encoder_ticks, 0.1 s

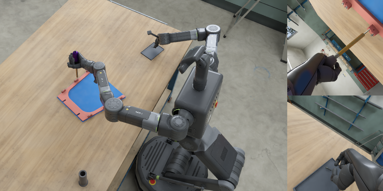R joints 65 80 -69 115 39 -88 123, 457 -488 31, 24 2 -97, 18 -98 3, 0, tips 17 36 106, 18 58 108, 7 43 74, -10 41 66, -21 39 59. L joints 93 11 -93 61 3 -46 -3, 802 69 178, 83 55 -10, -53 83 15, 0, tips 36 -63 103, 20 -35 71, 5 -34 71, -9 -30 67, -21 -29 65. Torso joints 190. Base. Camera 1 1078 1631, 17 -57 -80, -89 -43 12
2786,2960,1262,3356,2490,1049,3445,0,17,36,106,18,58,108,7,43,74,-10,41,66,-21,39,59,3101,2173,987,2736,2085,1527,2014,0,36,-63,103,20,-35,71,5,-34,71,-9,-30,67,-21,-29,65,190,0,0,2048

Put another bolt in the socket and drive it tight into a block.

2786,2959,1262,3356,2490,1049,3445,0,17,36,106,19,58,108,7,43,74,-10,41,66,-21,39,60,3102,2173,988,2735,2091,1528,2010,0,34,-65,102,21,-44,57,5,-44,58,-10,-41,54,-21,-39,47,190,0,0,2048
